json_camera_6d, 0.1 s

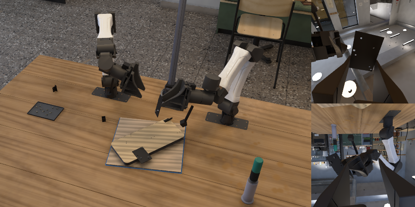R -62 -47 1484, 91 42 6, 17 -49 85, 63. L 27 -3 1384, -96 -12 -26, 20 39 -90, 51. Camera 1150, 1 -77 -64
{"right": {"position": [-0.062, -0.047, 1.484], "rotation": [-0.382, 0.763, 0.521, 0.173, -0.495, 0.852], "gripper": 0.063}, "left": {"position": [0.027, -0.003, 1.384], "rotation": [-0.211, 0.913, 0.350, 0.197, 0.390, -0.899], "gripper": 0.051}}

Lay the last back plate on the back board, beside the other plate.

{"right": {"position": [-0.062, -0.047, 1.484], "rotation": [-0.382, 0.763, 0.521, 0.173, -0.495, 0.851], "gripper": 0.063}, "left": {"position": [0.011, -0.027, 1.416], "rotation": [-0.282, 0.855, 0.435, 0.048, 0.466, -0.884], "gripper": 0.041}}
